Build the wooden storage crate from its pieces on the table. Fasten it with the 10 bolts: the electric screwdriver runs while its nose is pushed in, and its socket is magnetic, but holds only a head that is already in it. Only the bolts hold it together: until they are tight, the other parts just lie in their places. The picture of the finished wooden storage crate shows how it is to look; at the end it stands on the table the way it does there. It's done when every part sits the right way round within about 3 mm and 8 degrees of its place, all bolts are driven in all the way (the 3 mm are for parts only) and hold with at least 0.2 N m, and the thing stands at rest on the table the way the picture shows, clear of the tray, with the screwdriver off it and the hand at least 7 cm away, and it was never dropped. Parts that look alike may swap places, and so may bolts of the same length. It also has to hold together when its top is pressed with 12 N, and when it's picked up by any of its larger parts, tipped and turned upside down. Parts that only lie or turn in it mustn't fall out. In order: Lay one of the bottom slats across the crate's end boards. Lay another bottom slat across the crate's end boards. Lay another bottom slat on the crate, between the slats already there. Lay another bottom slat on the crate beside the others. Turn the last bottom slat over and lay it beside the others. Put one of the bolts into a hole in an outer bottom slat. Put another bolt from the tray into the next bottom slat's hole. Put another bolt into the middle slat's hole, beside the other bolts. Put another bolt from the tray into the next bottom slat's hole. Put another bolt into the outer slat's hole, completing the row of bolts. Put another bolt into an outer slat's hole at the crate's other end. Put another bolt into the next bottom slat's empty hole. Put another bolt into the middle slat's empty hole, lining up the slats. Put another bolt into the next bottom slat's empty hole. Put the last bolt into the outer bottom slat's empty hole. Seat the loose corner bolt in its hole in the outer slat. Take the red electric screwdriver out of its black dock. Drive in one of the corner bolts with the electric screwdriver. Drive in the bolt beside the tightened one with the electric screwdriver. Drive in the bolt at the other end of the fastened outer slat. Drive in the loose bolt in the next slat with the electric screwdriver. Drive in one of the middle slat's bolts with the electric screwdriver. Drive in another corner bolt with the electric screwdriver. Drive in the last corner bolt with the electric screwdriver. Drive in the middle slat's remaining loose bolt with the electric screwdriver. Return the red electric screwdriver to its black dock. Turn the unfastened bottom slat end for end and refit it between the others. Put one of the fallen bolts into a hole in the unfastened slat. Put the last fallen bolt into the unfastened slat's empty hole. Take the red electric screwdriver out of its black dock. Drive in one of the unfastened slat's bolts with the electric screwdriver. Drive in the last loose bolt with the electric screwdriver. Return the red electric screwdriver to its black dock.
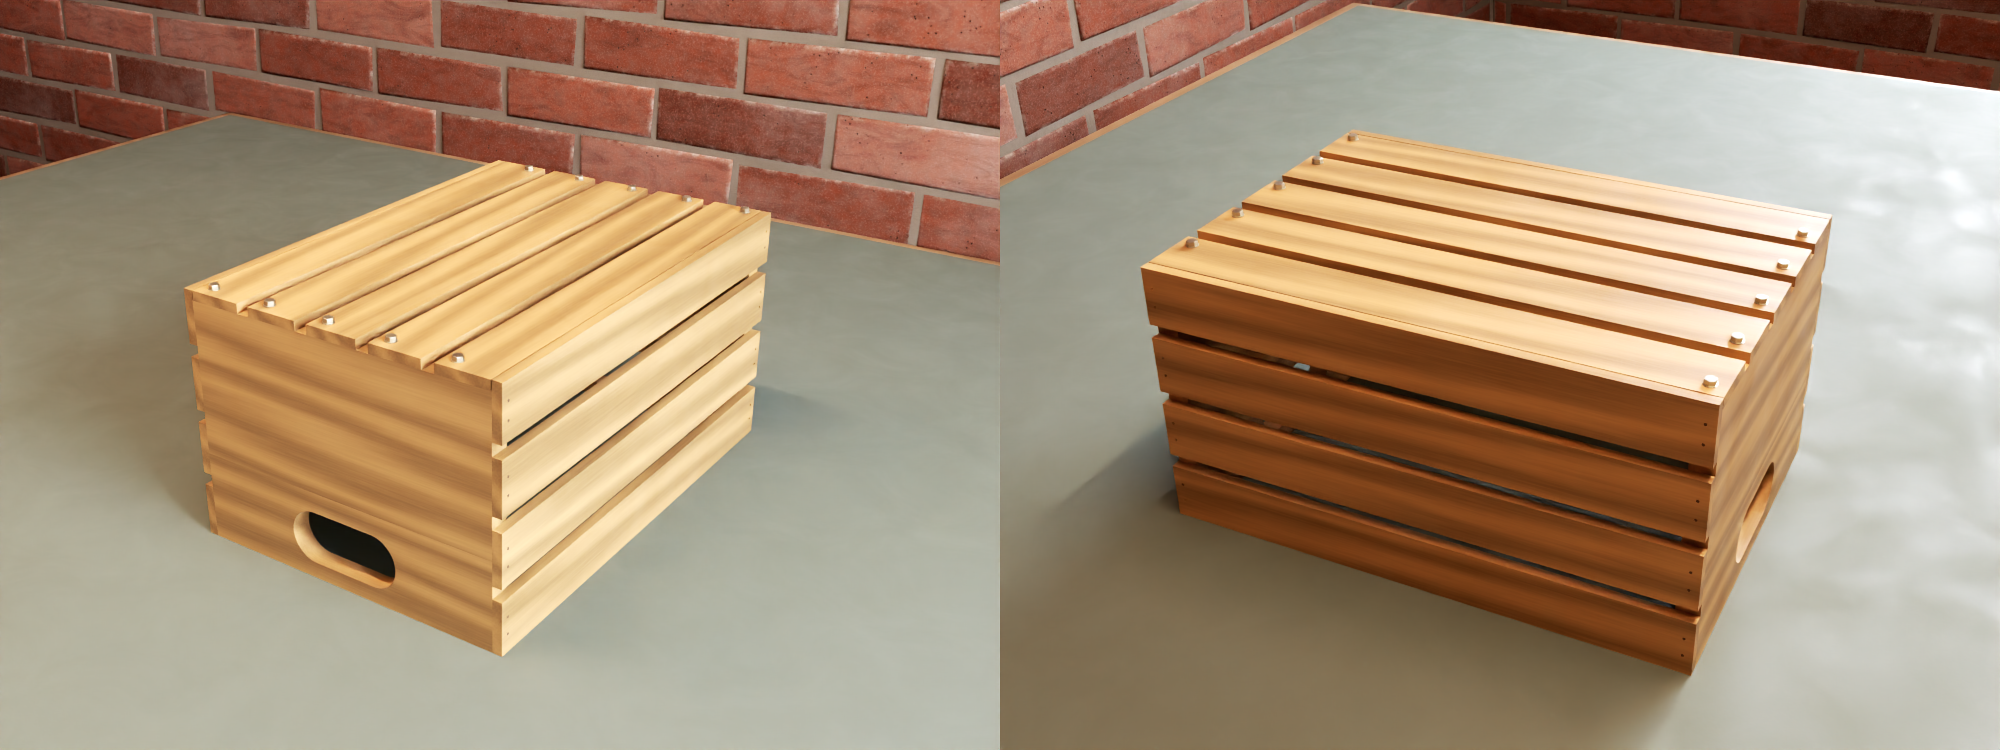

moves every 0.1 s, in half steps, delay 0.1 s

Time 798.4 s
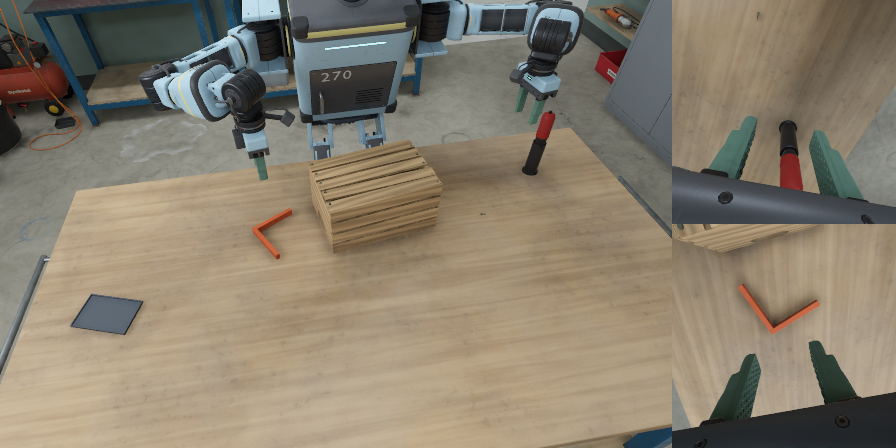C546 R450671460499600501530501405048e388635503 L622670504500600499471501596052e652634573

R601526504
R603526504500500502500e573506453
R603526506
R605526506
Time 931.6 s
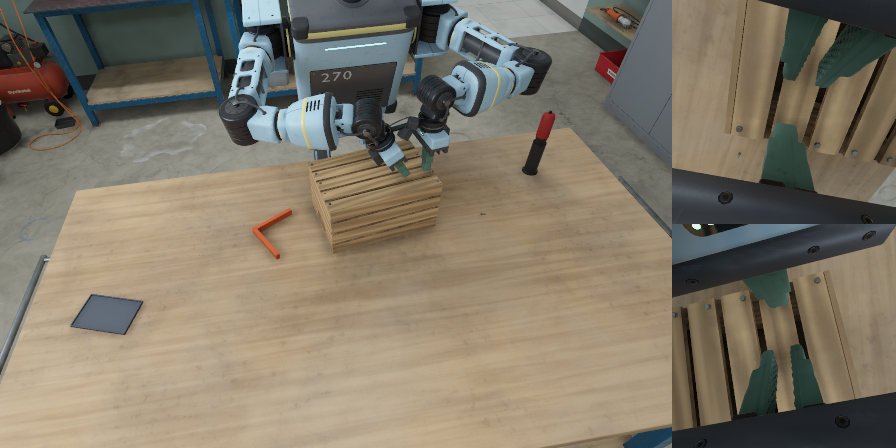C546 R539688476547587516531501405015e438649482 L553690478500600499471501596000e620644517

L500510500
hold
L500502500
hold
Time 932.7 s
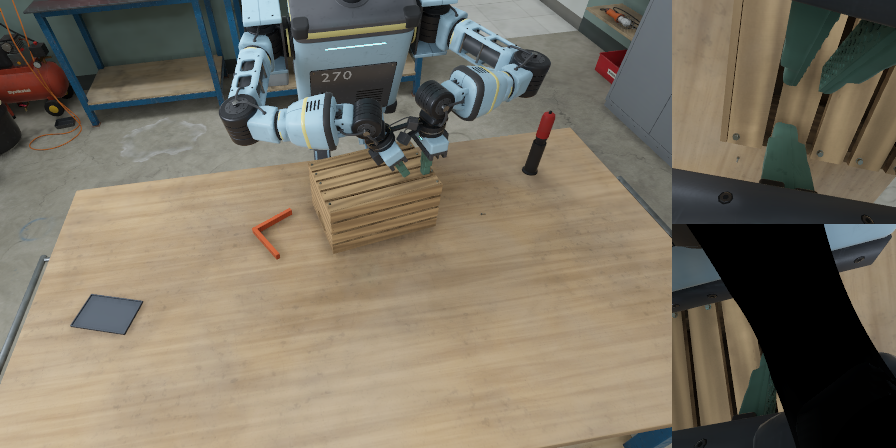C546 R539688476547587516531501405015e438649482 L553693478500600499471501596000e620645517

L500506498500498500500
L500502500
L498502500500500500500
hold
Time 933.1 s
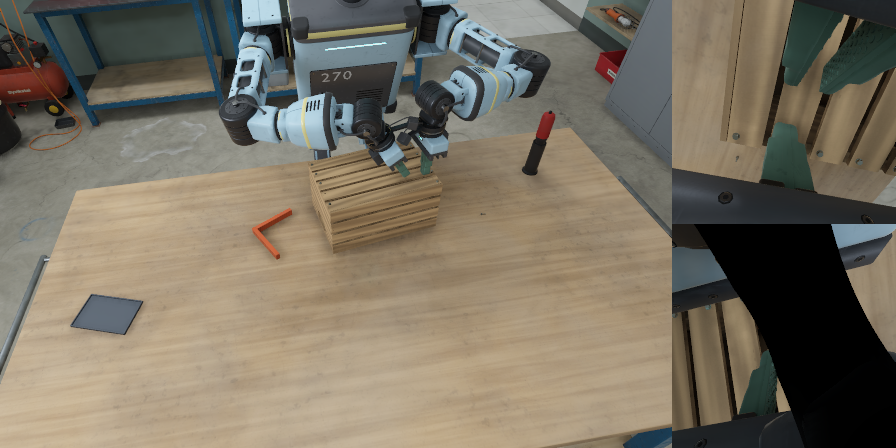C546 R539688476547587516531501405015e438649482 L553693478500600499470501595000e619645517

L500502502
hold
hold
L500502500
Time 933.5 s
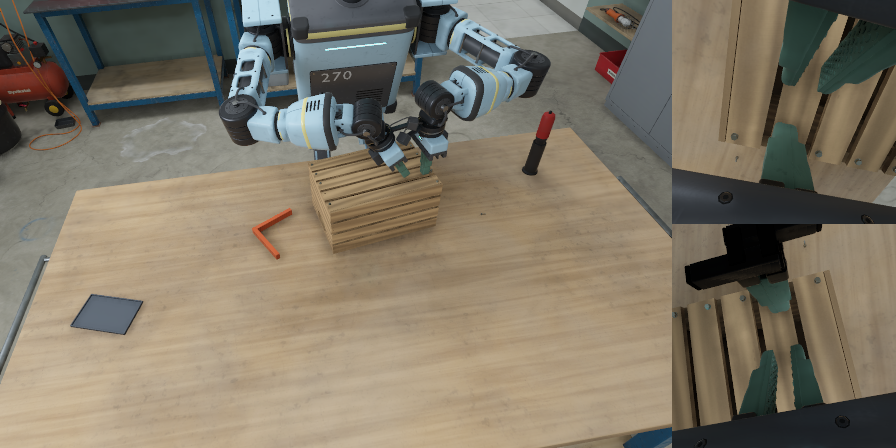C546 R539688476547587516531501405015e438649482 L553693478500600499470501596000e619645517

hold
hold
hold
Le488548503
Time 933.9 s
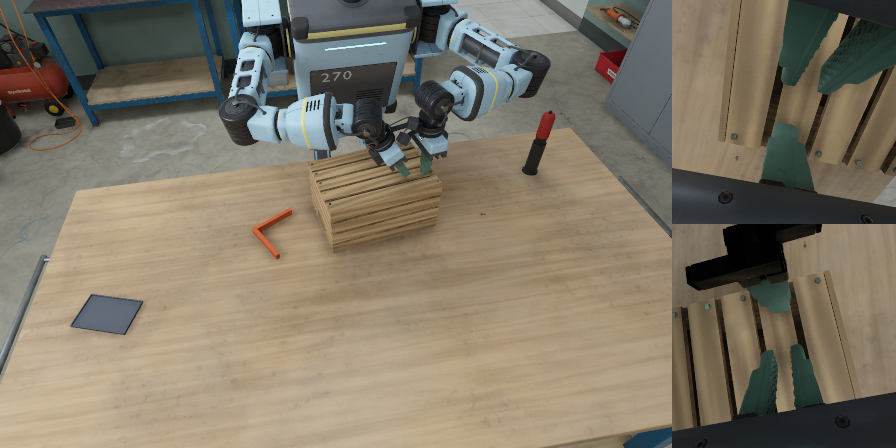C546 R539688476547587516531501405015e438649482 L553693478500600499470501595000e619645517

hold
hold
R500502500
L500502500
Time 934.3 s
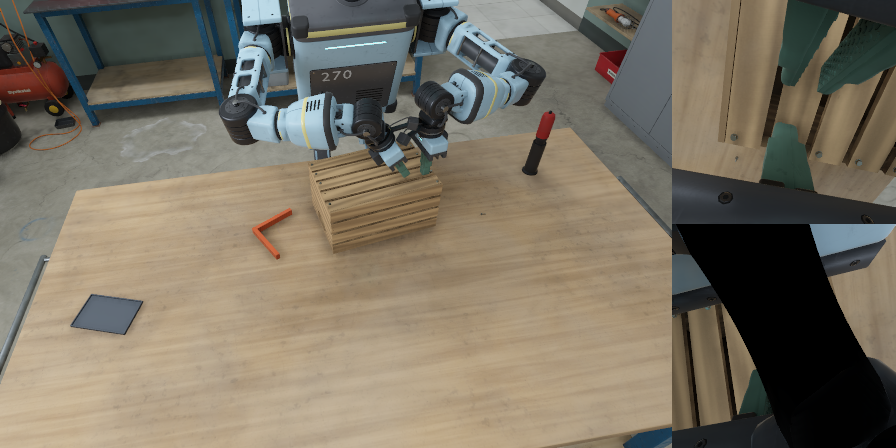C546 R539688476547587516531501405015e438648483 L553693478500600499470501596000e618651517

hold
hold
L500506500
hold
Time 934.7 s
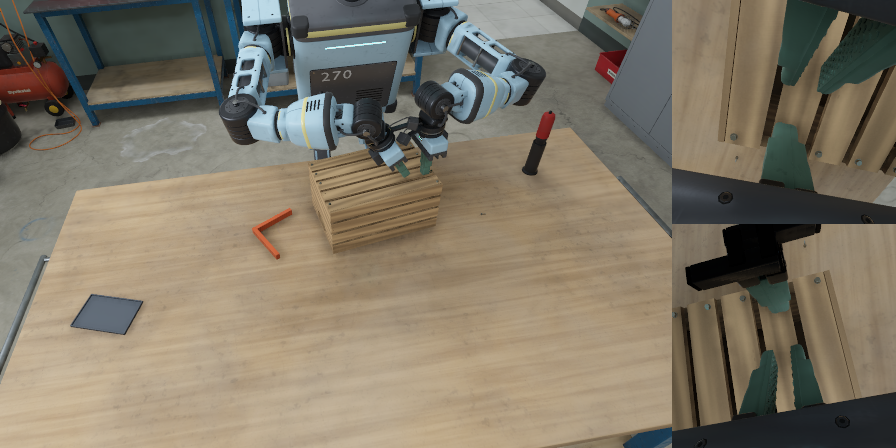C546 R539688476547587516531501405015e438648483 L553693478500600499470501596000e618651517

L500502498
hold
hold
hold
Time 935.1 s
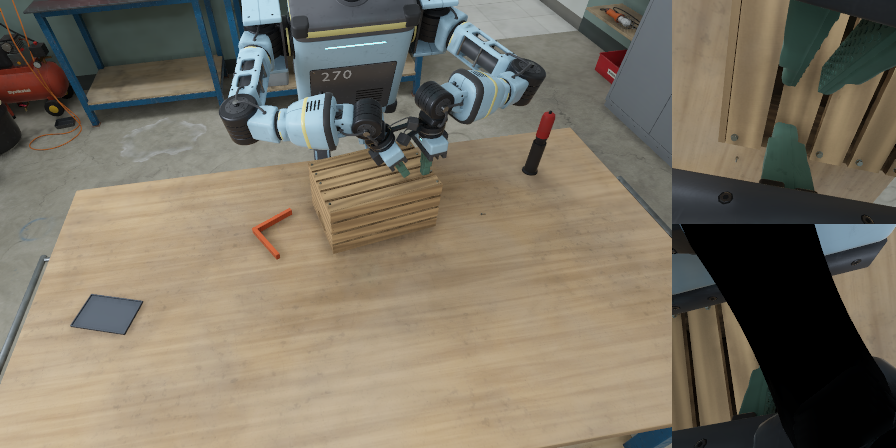C546 R539688476547587516531501405015e438648483 L553693478500600499470501596000e618651517

L500502500
hold
hold
hold
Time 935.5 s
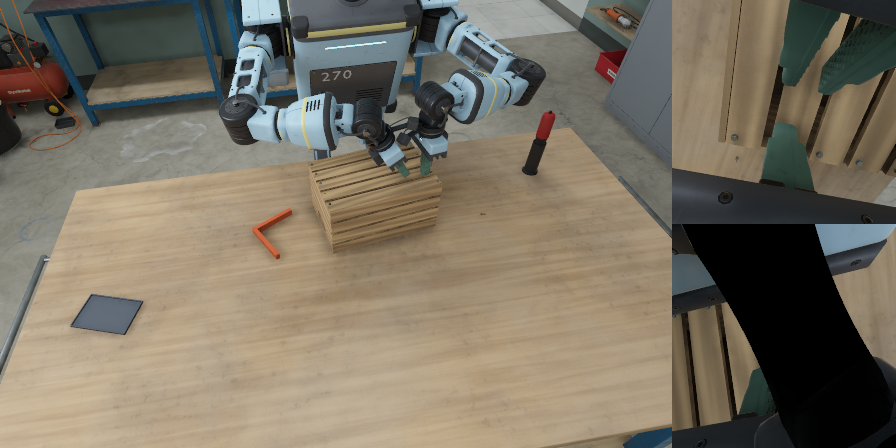C546 R539688476547587516531501405015e438648483 L553693478500600499470501595000e618651517

hold
L500504500
hold
hold
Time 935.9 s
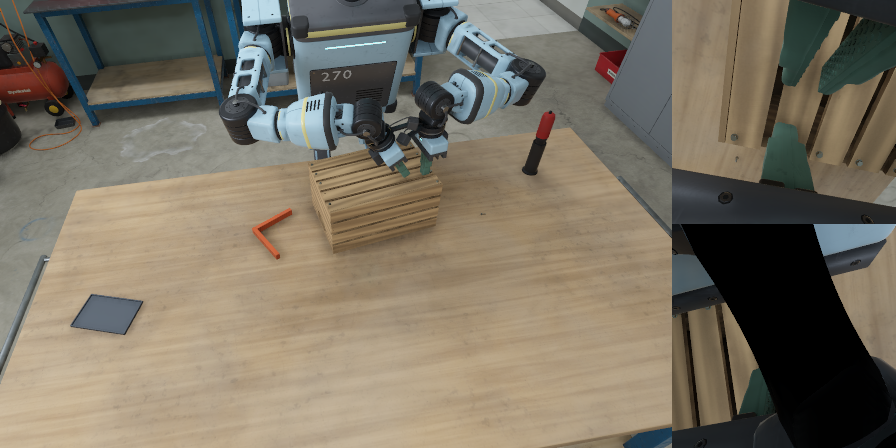C546 R539688476547587516531501405015e438648483 L553693478500600499470501595000e618651517

hold
hold
hold
hold
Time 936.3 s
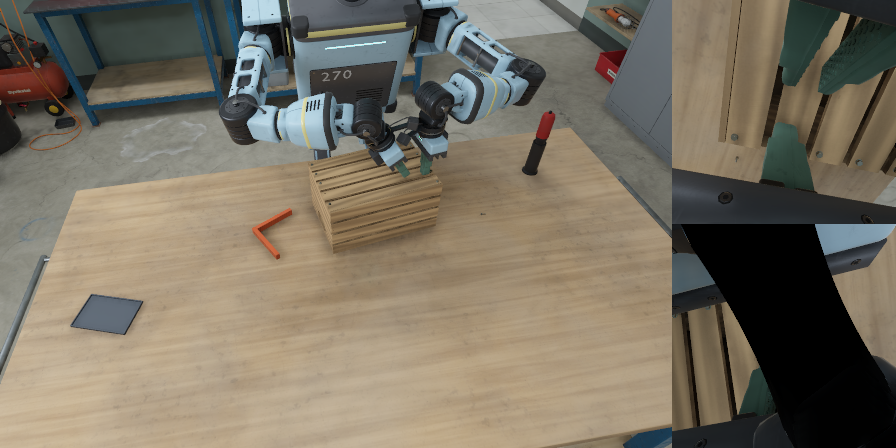C546 R539688476547587516531501405015e438648483 L553693478500600499470501595000e618651517

L500506500
L500512500
L500518500
L500524500
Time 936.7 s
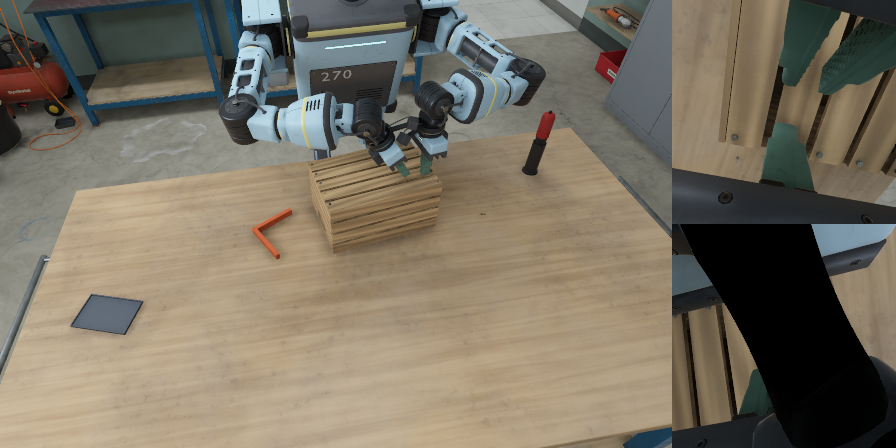C546 R539688476547587516531501405015e438648483 L553693478501600499470501596000e618651517

L500530500
L500534500
L500536500
L500538500
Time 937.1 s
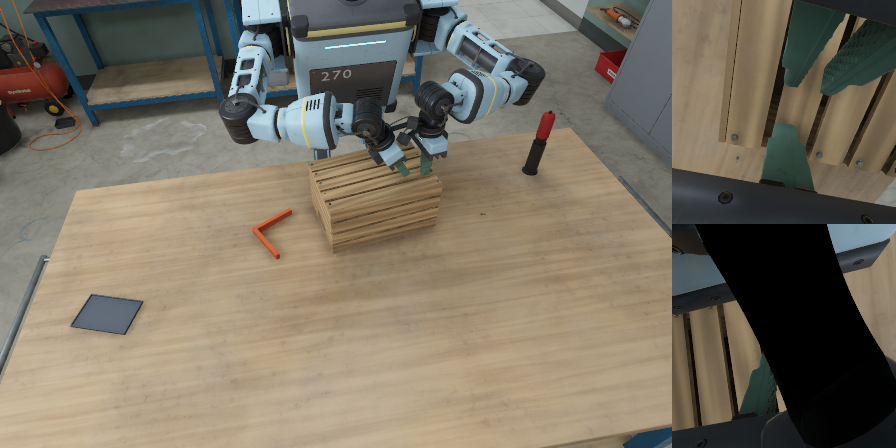C546 R539688476547587516531501405015e438648483 L553693478500600499470502595000e618651517

hold
hold
hold
hold
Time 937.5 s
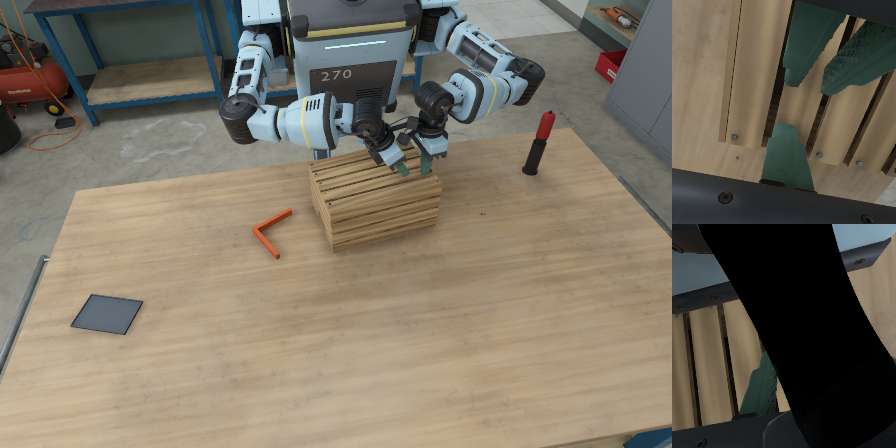C546 R539688476547587516531501405015e438648483 L553693478500600499470501595000e618652517

hold
hold
hold
hold
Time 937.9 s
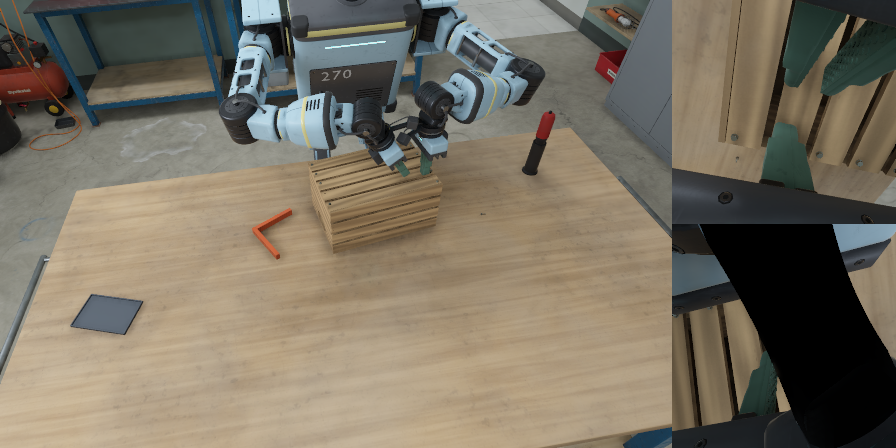C546 R539688476547587516531501405015e438648483 L553693478500600499470501595000e618652517

hold
Le489556511
hold
hold
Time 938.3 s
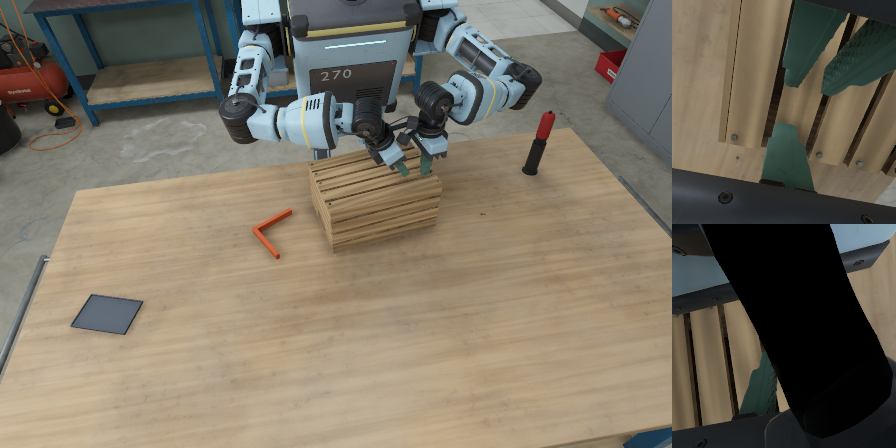C546 R539688476547587516531501405015e438648483 L553693478501600499470501596000e617655518

hold
hold
hold
hold
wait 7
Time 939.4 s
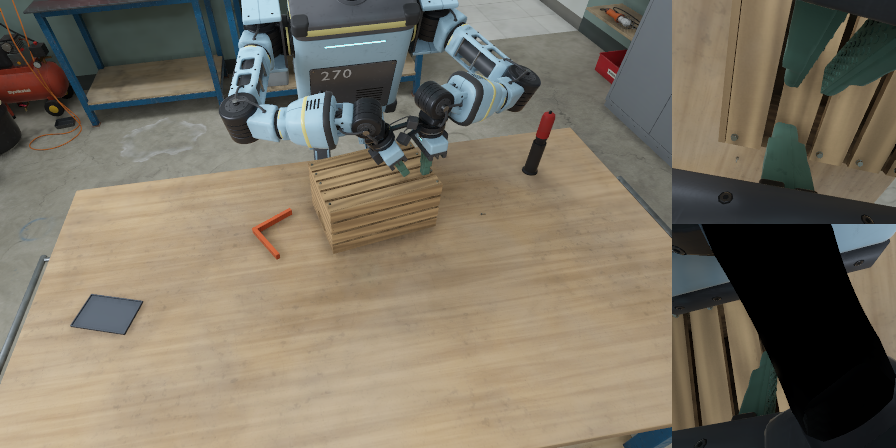C546 R539688476547587516531501405015e438648483 L553693478500600499470501596000e617657518

hold
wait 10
R502504496
R502510496
R501514494
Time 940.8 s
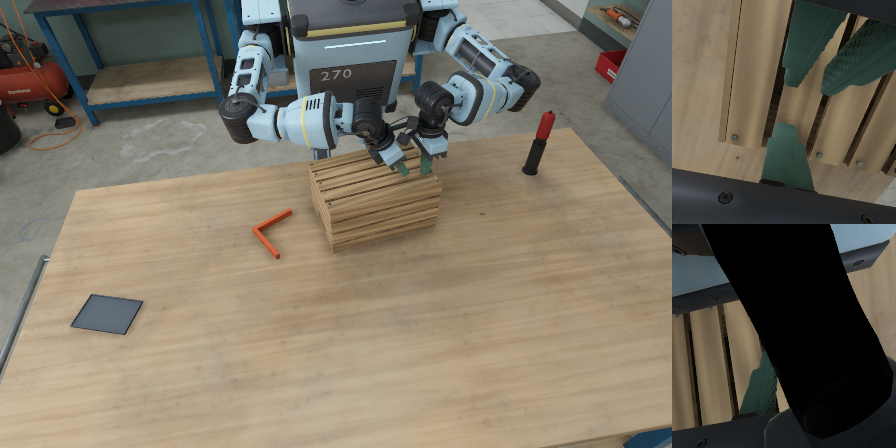C546 R539688476547587516531501405015e438648483 L553693478500600499470501596000e617657518

R501514494
R502510496
R502506496
hold
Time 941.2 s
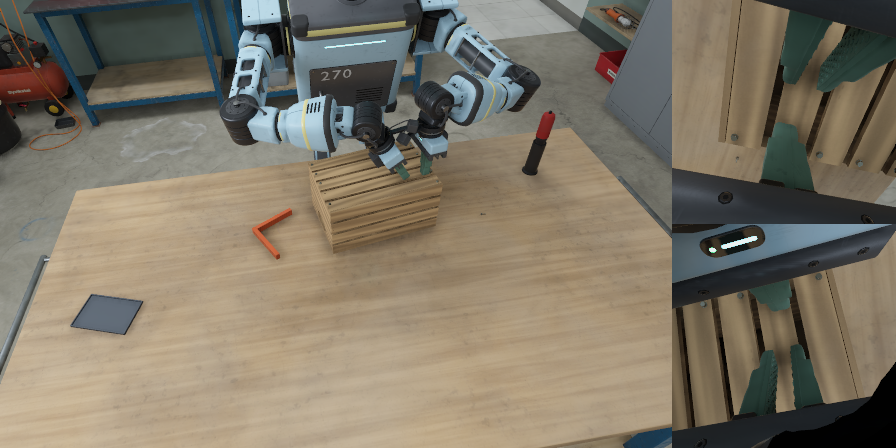C546 R539690476547587516531501405015e438649483 L553693478500600499470501596000e617657518

hold
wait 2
R502508496
R502514496
R500516496
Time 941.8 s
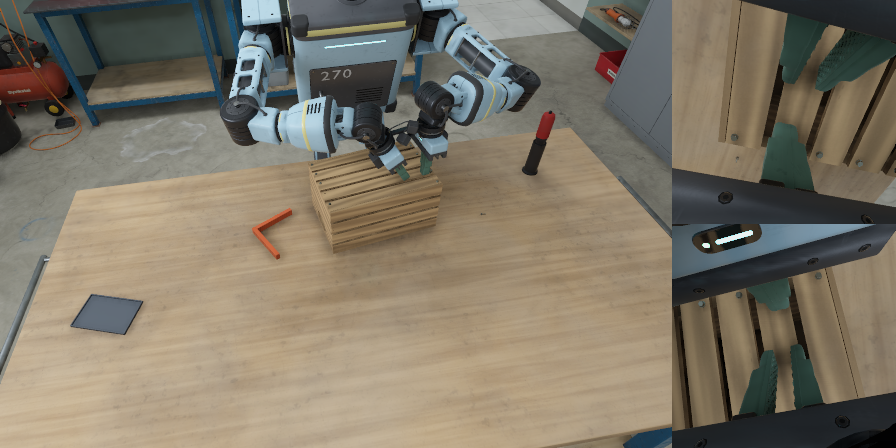C546 R539691476547587516531501405015e438650483 L553693478500600499470501596000e617657518

R500520496
R500522496 L500540500
R500524496
hold
R500526496
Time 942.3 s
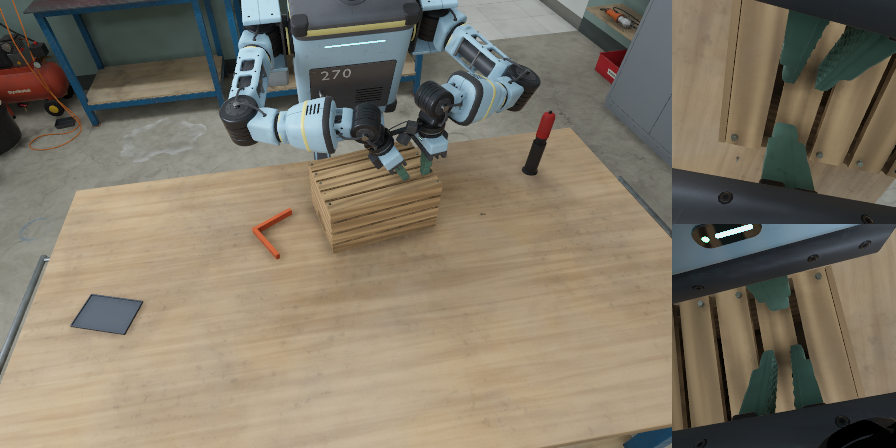C546 R539691476548586516531500405015e438650483 L553693478501600498470502596000e617657518

R498526496
hold
hold
hold
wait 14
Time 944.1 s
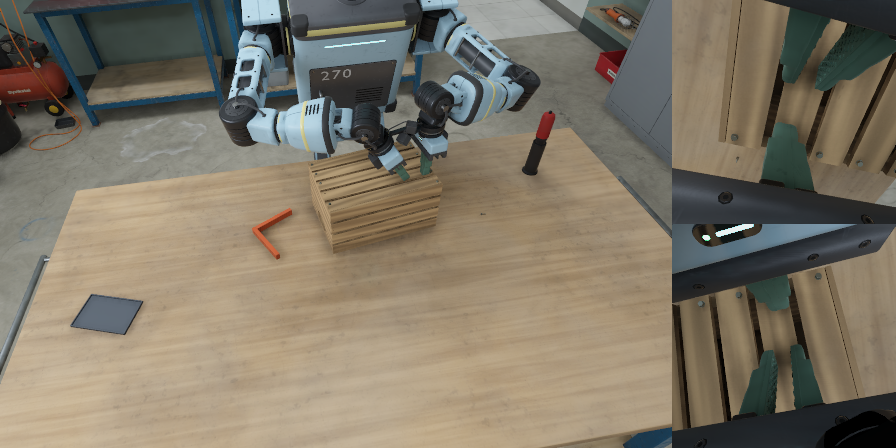C546 R539691476548586516531500405015e437651483 L553693478501600498470502596000e617657518

hold
hold
hold
hold
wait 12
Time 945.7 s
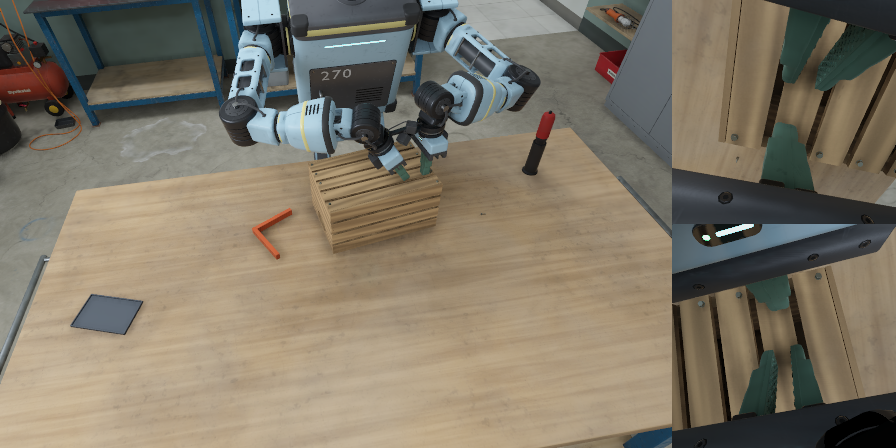C546 R539691476548586516531500405015e437651483 L553693478501600498470502595000e617657518

hold
hold
hold
hold
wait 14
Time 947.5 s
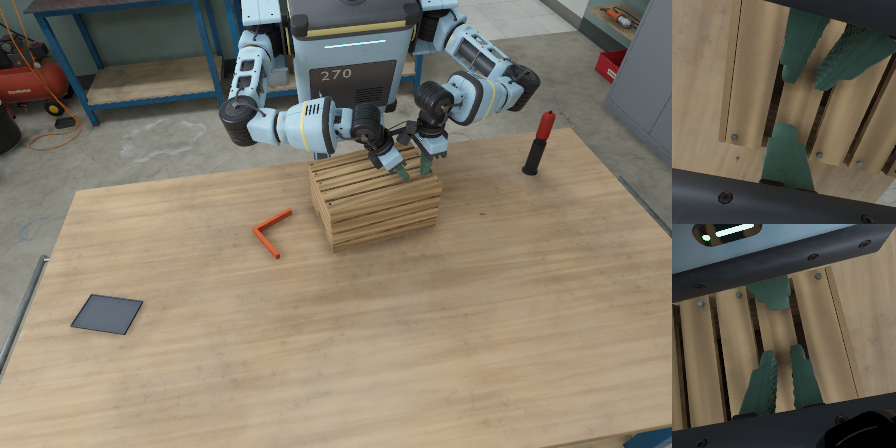C546 R539691476548586516531500405015e437651483 L553693478501600498470502595000e617657518

hold
hold
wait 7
R498530496
R498536496
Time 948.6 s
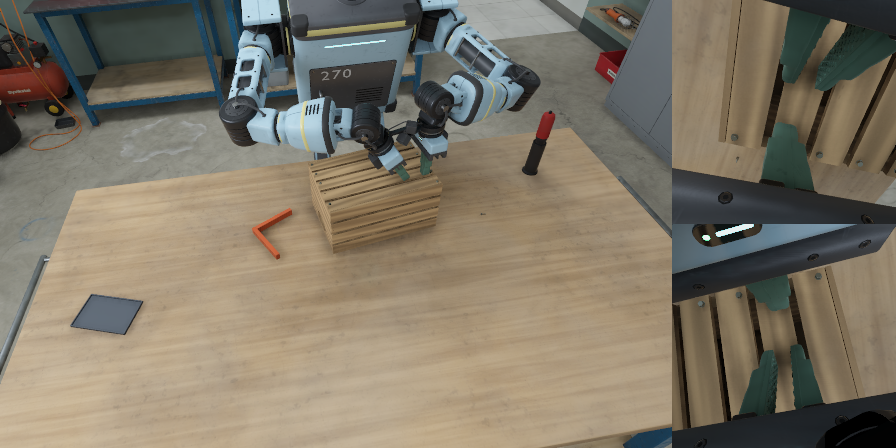C546 R539691476548586516531500405015e437651483 L553693478501600498470502595000e617657518

R498540496
R498544496
hold
R497546494 L500542500
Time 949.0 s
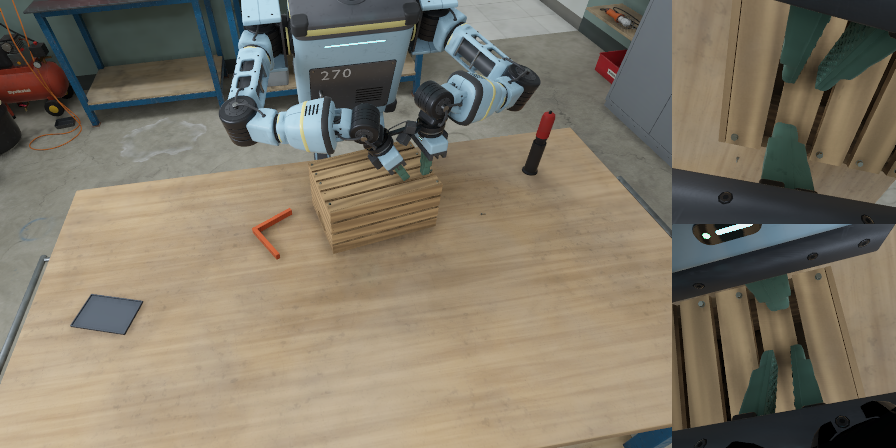C546 R539691476549586516531500405015e437651483 L553693478501600498470502595000e617657518

hold
R495546495
hold
hold
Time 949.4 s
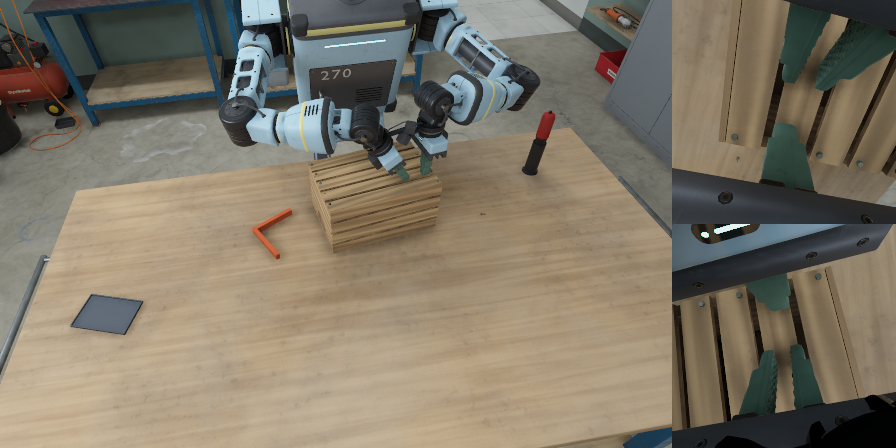C546 R539691476549585516531500405015e437651483 L553693478501600498470502595000e617657518

hold
hold
hold
hold
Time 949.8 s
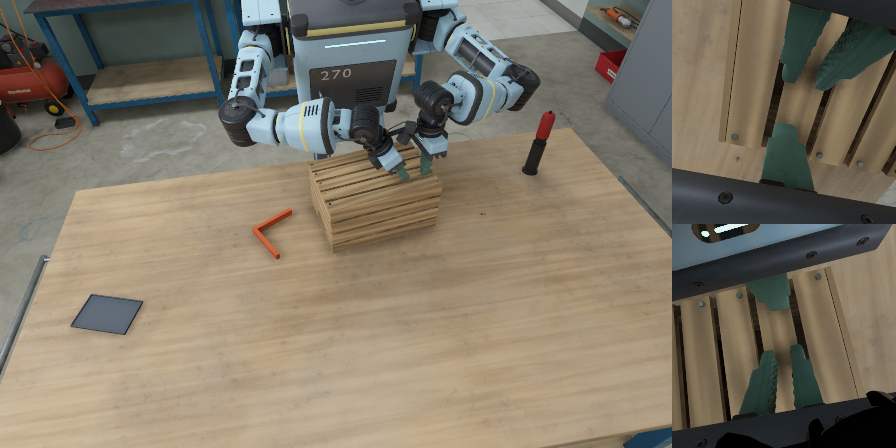C546 R539691476550585516531500405015e437651483 L553693478501600498470502595000e617657518

Re512568517
hold
L500536500
L500526500
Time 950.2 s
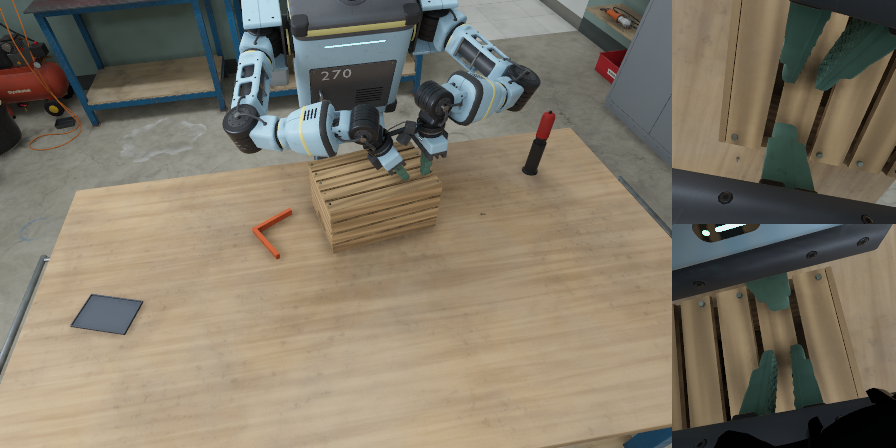C546 R539691476550585516531500405015e438658485 L553693478501600498470502595000e617657518

L500518500
L500512500
L500508500
L498506500
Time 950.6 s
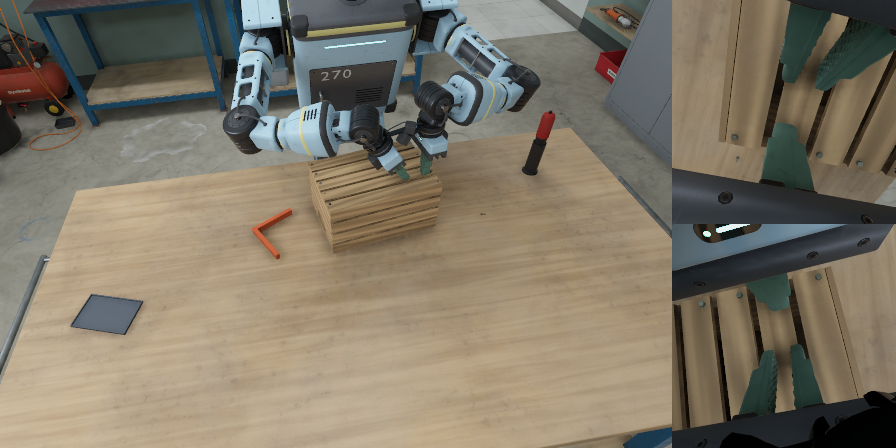C546 R539691476550585516531500405015e438658485 L553693478501600498470502596000e616657518

hold
L500504498
hold
hold
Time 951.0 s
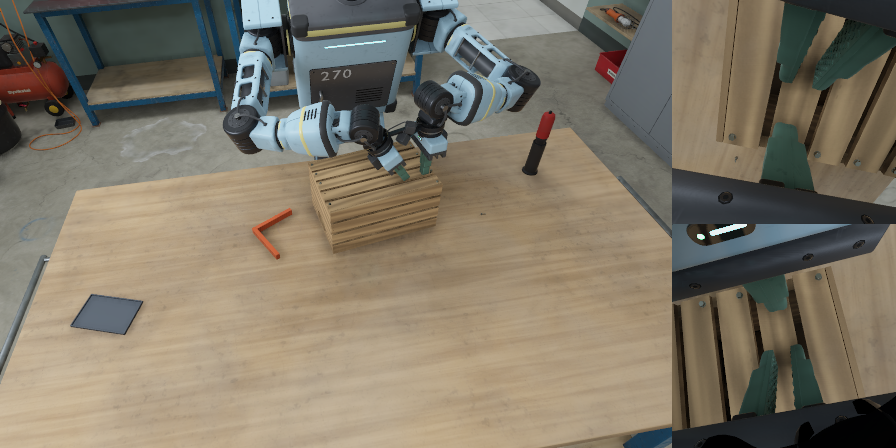C546 R539691476549585516531500405015e438658485 L553693479501600499470501596000e616657518

L502506496
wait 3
Le490526503
L500504496
L498502496e498498498
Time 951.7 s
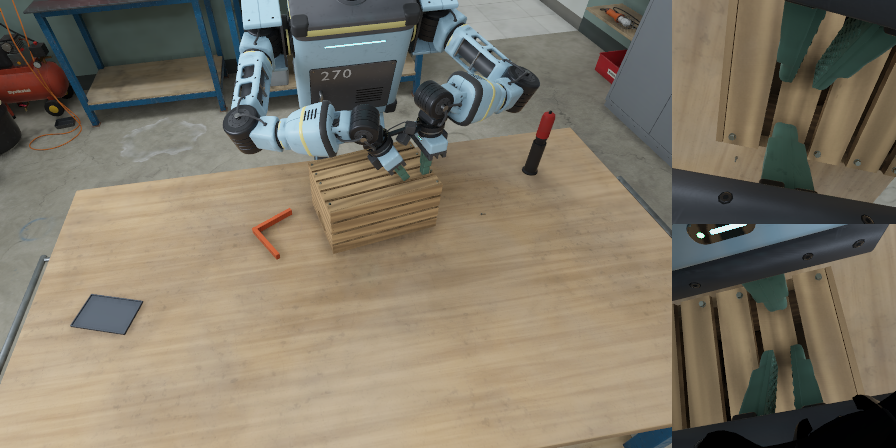C546 R539691476549585516531500405015e438658485 L553693479501600499470501596000e616659518

L497498494
L499492494e504480496
L500490496
L502490496e505476495
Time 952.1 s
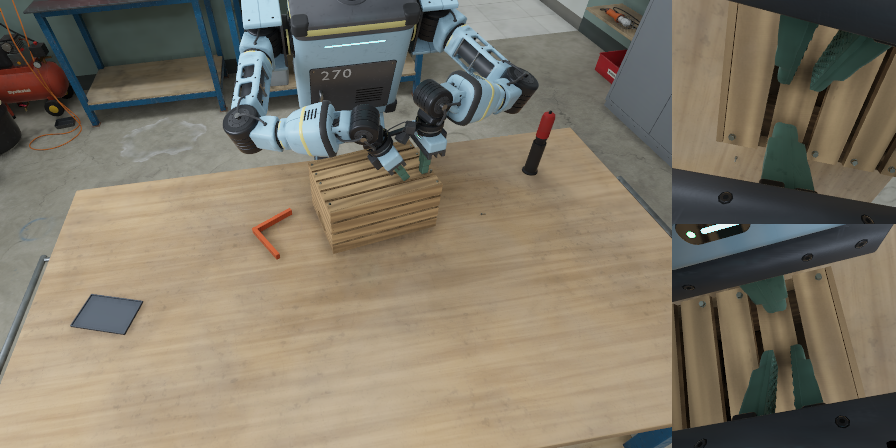C546 R539691476549585516531500405015e438658485 L552692479501600499470501596000e616657517

L505490493500500500516
L513494486502500500500e510478501
L516498486
L515500490e513480505
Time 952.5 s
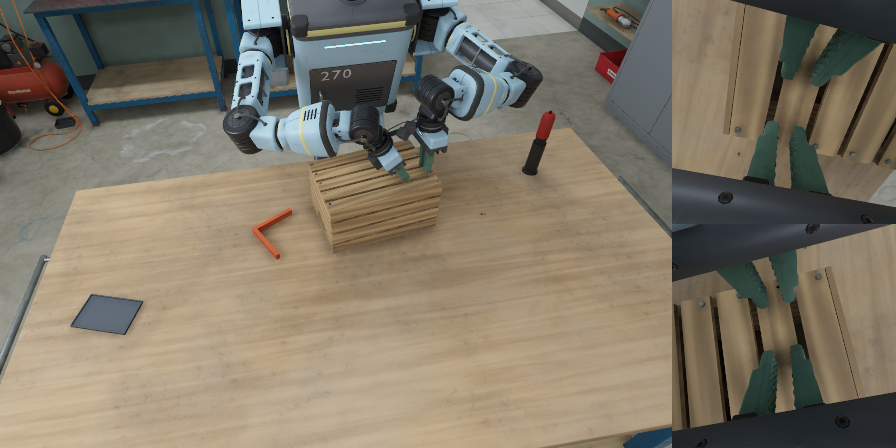C546 R539691476549585516531500405015e438658485 L553690478501600499470502595013e617652517

L510504497
L506502497
hold
hold
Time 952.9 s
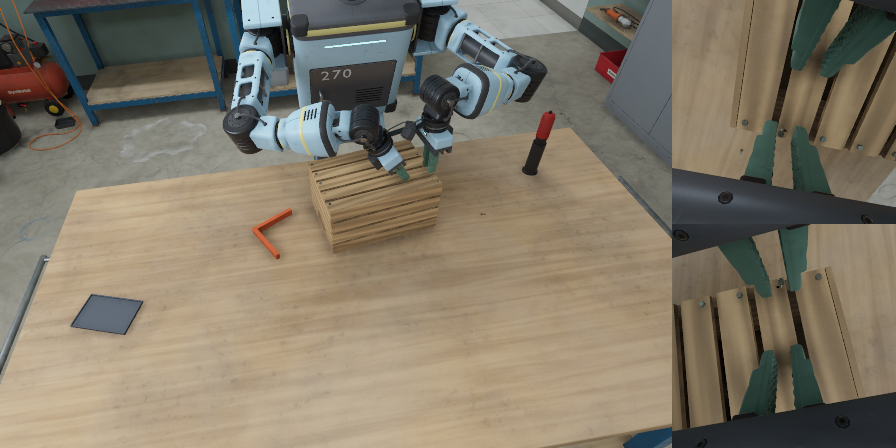C546 R539691476549585516532500405015e438658485 L555689478501600499470501595016e619650518

hold
hold
hold
hold
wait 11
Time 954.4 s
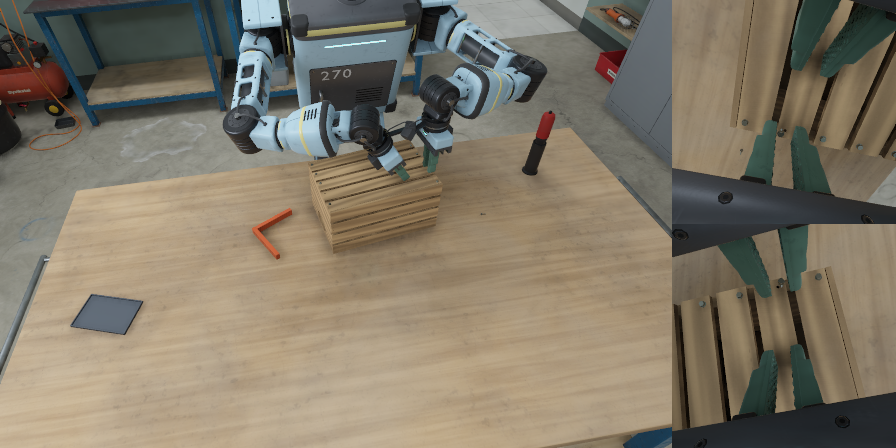C546 R539691476549585516532500405015e438658485 L555689478501600499470501596016e619650518

hold
hold
hold
hold
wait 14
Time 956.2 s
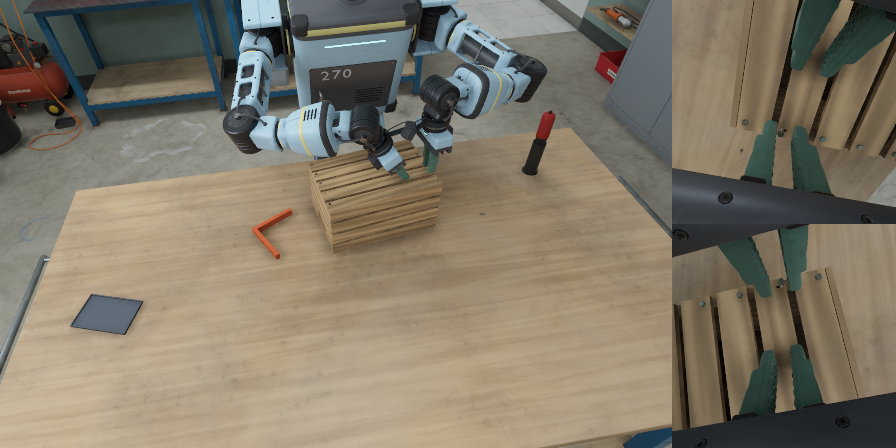C546 R539691476549585516532500405015e438658485 L555689478501600499470501596016e619650518

hold
hold
hold
hold
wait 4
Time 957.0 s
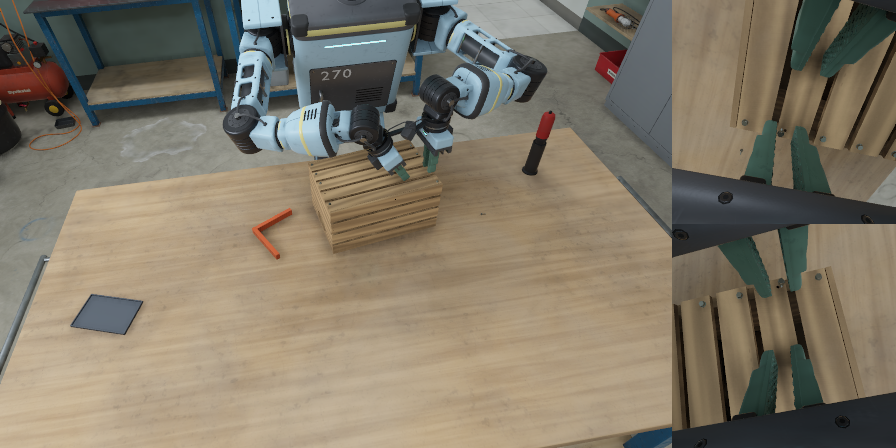C546 R539691476549585516532500405015e438658485 L555689478501600499470501596016e619650518

hold
hold
hold
hold
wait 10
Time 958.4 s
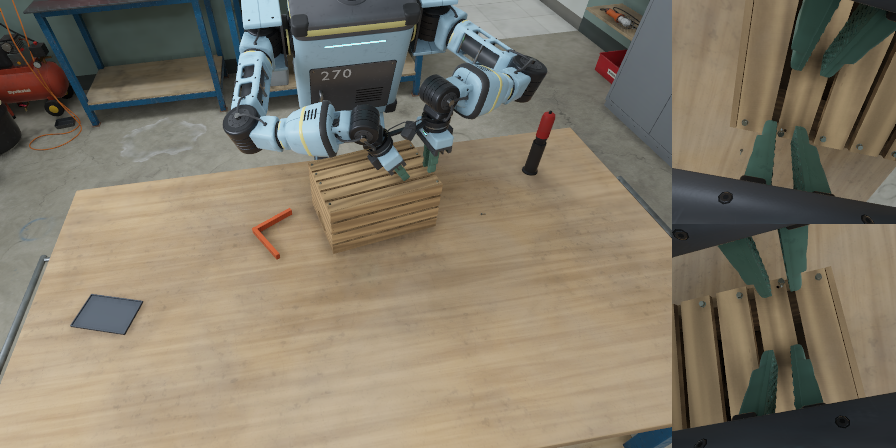C546 R539691476549585516532500405015e438658485 L555689478501600499470501596016e619650518

hold
hold
hold
hold
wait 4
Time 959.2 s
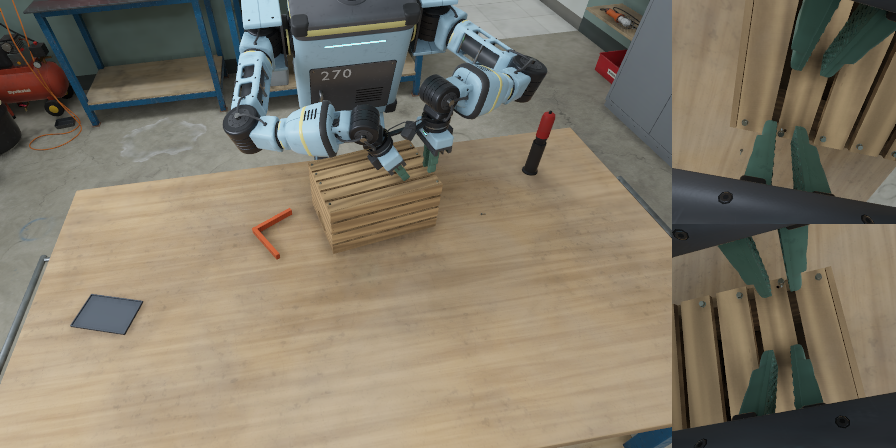C546 R539691476549585516532500405015e438658485 L555689478501600499470501596016e619650518

hold
hold
hold
hold
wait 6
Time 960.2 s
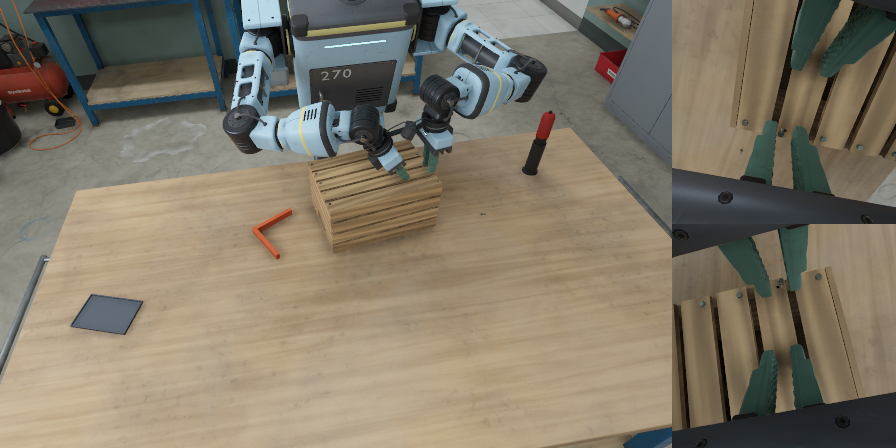C546 R539691476549585516532500405015e438658485 L555689478501600499470501596016e619650518

hold
hold
hold
hold
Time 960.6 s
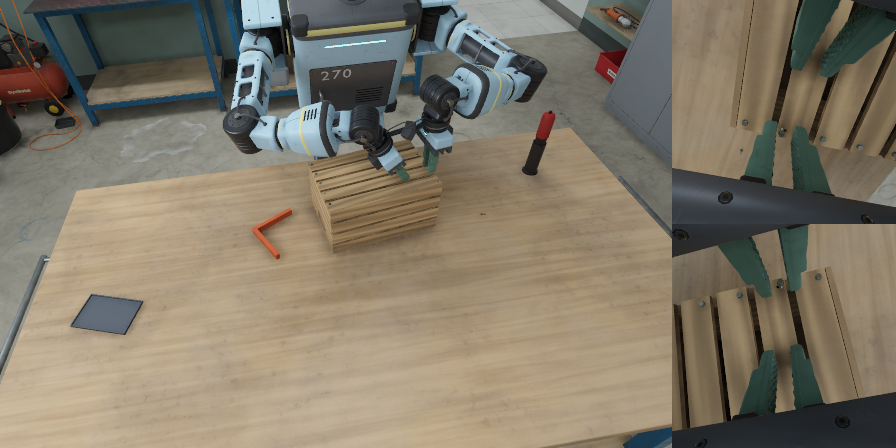C546 R539691476549585516532500405015e438658485 L555689478501600499470501596016e619650518

hold
hold
hold
hold
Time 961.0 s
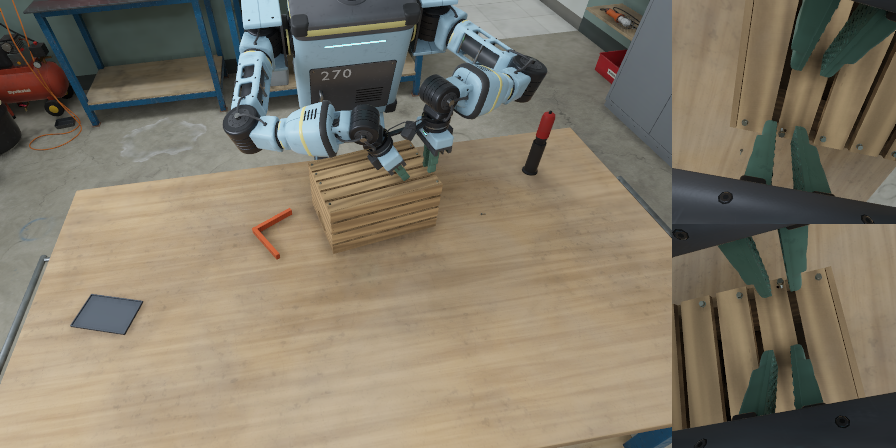C546 R539691476549585516532500405015e438658485 L555689478501600499470501596016e619650518

hold
hold
hold
hold
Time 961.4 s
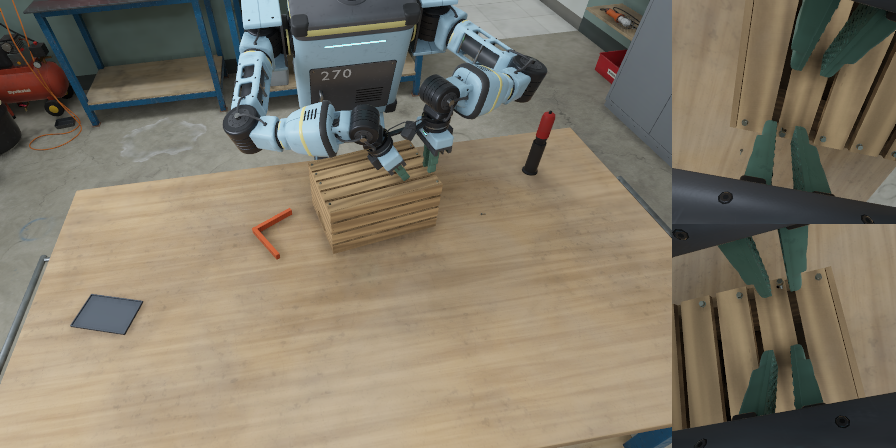C546 R539691476549585516532500405015e438658485 L555689478501600499470501596016e619650518

hold
hold
hold
hold
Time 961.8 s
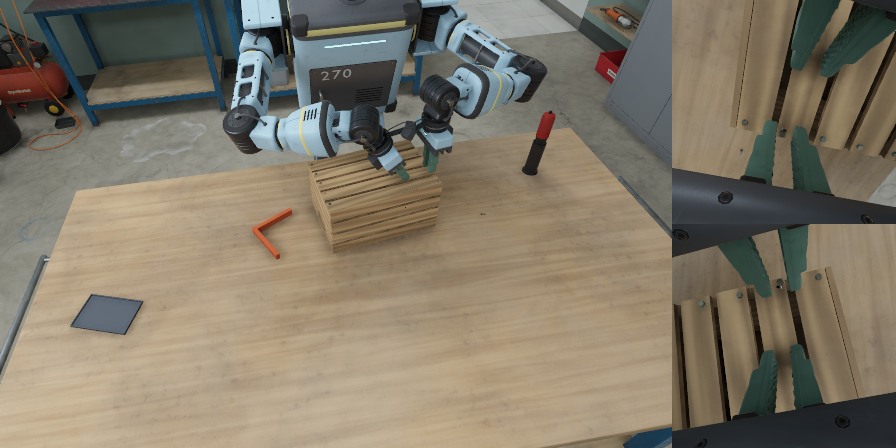C546 R539691476549585516532500405015e438658485 L555689478501600499470501596016e619650518

L502504496
L504512496
L507518493
L505516493
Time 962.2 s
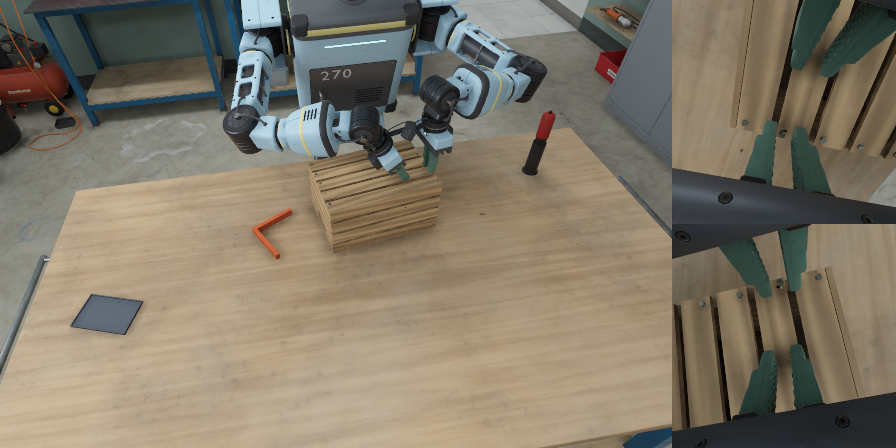C546 R539691476550585516532500405015e438658485 L555690478501600499470501595016e619650518

L502512496
L502512496
L502510496
L501508494
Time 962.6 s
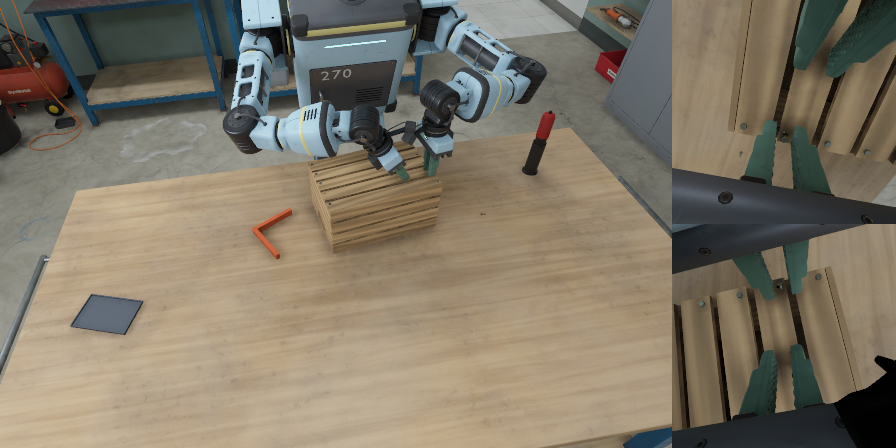C546 R539691476549585516532500405015e438658485 L556692477501600499470501596016e619651518

L501506494
L502506496
L502504496500500500484
L502504496
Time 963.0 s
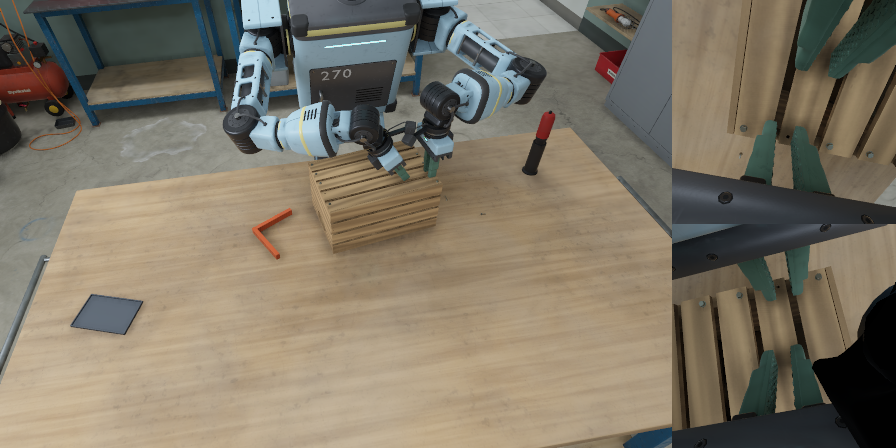C546 R539691476549585516532500405015e438658485 L556693477501600499470501596016e619652519

hold
hold
hold
hold
